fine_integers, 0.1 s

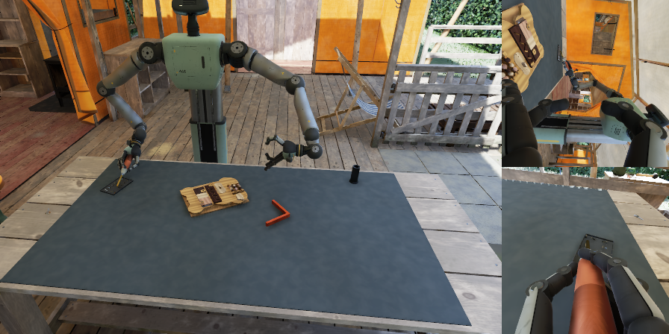R 369 -362 70, 89 -5 -46, 2 -99 16, 27, tips 0 -18 144, 23 -1 146, 0 27 145, -23 1 146. L 449 408 270, -1 -100 0, 0 0 100, 43, tips 0 31 129, 23 -100 131, 0 -30 130, -23 -102 129. Base. Camera 1809 476 987, -85 -9 -52, -10 100 0
36870,-36179,6954,25770,1464,15645,2702,0,-1773,14398,2303,-114,14620,0,2698,14538,-2303,84,14558,44919,40837,26969,15675,-19,-75,4346,0,3118,12879,2303,-10019,13136,0,-2997,13021,-2303,-10243,12908,0,0,0

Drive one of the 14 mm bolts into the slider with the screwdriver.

36902,-36155,7011,25776,1479,15621,1255,0,607,13285,2303,-128,14613,0,-379,13294,-2303,-260,14368,44908,40843,26971,15671,-20,-74,4376,0,3184,12863,2303,-10332,12827,0,-2966,13009,-2303,-10250,12900,1,-16,0
